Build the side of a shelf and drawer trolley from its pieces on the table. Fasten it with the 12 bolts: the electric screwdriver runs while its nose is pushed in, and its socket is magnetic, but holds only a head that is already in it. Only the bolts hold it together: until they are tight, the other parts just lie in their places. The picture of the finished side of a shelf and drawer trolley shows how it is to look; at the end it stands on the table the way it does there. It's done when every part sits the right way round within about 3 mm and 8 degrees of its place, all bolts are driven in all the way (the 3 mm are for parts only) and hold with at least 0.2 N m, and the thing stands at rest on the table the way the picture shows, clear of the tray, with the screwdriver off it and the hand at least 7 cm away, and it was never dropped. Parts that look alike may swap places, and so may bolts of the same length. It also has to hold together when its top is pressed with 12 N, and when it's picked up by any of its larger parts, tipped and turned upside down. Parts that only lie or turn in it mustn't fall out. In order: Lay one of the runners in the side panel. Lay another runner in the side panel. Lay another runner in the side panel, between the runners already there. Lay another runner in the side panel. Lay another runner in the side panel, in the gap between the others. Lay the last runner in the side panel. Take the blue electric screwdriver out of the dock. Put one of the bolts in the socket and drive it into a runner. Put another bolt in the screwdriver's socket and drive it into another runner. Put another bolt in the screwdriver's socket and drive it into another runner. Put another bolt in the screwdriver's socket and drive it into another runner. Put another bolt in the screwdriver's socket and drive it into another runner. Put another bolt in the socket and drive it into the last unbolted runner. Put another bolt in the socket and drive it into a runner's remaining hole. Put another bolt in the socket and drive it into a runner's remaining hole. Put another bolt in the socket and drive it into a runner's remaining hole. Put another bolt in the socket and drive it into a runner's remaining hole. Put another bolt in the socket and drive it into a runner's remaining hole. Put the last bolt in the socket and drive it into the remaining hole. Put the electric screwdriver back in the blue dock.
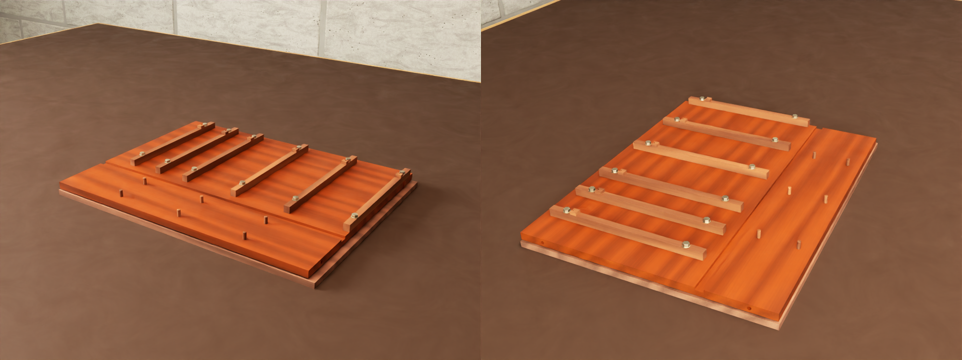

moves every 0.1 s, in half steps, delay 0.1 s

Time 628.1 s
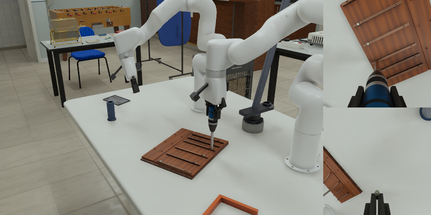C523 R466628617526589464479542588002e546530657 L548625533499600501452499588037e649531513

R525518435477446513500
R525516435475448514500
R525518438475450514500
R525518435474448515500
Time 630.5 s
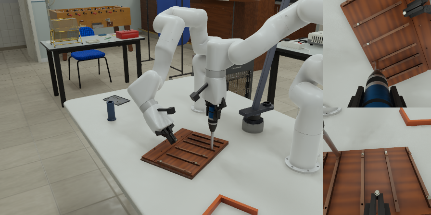C523 R509656533555567451434499425002e531543616 L548625533499600501452499588037e649531513

R509526489
R503512497
hold
hold
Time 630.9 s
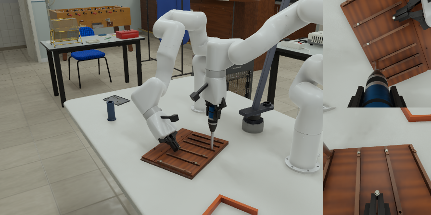C523 R511660531555567451434499425002e530544614 L548625533499600501452499588037e649531513

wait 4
R500504500
R500508500
R500510500
R499508498
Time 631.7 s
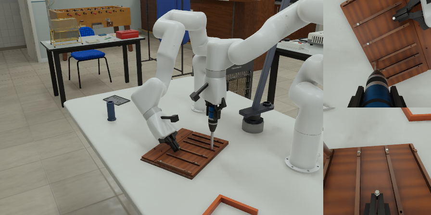C523 R511661531555567451434499425002e530545613 L548625533499600501452499588037e649531513

R500510500
R500512500
hold
R500512500501500502500
hold
